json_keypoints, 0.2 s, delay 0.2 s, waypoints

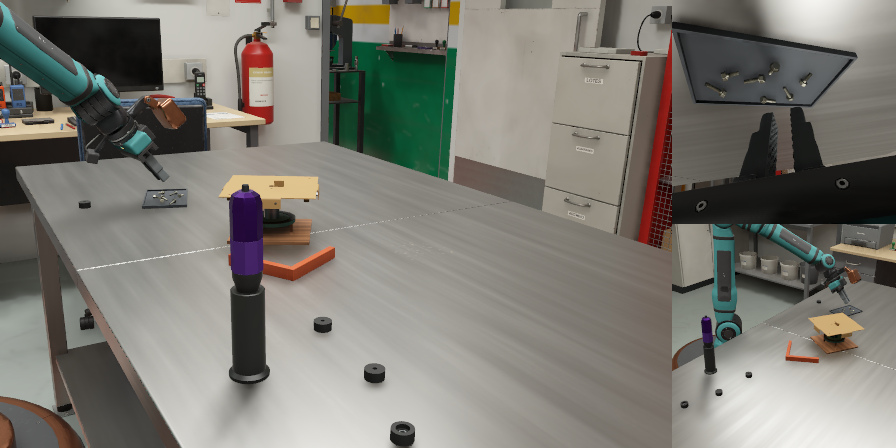R 568 357 58, 60 10 -79, -16 99 0, 14. Base. Camera 155 -1115 398, 49 82 -29, 86 -51 2
{"arm": {"points": [495.2, 344.7, 152.9, 570.4, 339.7, 57.9, 564.9, 373.4, 57.9]}, "base": [0.0, 0.0, 0.000]}

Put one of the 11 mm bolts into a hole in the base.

{"arm": {"points": [499.3, 306.2, 153.8, 572.4, 330.0, 60.1, 555.0, 359.5, 60.3]}}
